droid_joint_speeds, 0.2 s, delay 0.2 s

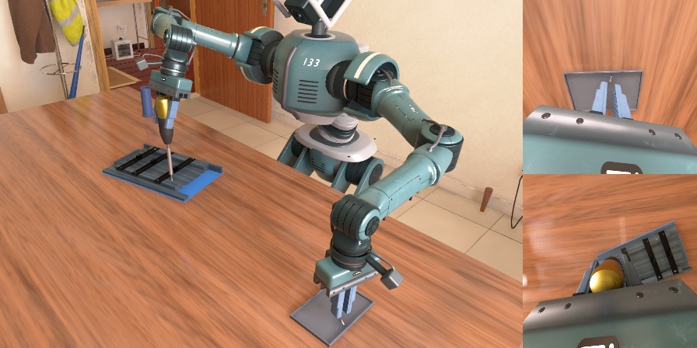R joints 113 32 -97 101 -87 83 -117, 501 -102 215, 33 3 -94, 10 -100 1, 37. L joints 81 61 -84 62 -93 86 77, 515 506 37, 0 0 -100, 97 -23 0, 12. Torso joints 274. Base. Camera 1020 807 647, -60 -63 -50, -73 69 2

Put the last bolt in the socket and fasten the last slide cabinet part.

[-0.03, 0.00, -0.02, 0.02, -0.04, -0.03, 0.02, 1.00, 0.00, 0.00, 0.00, 0.00, 0.00, 0.00, 0.00, 0.89, 0.000, 0.000, 0.000, 0.00]
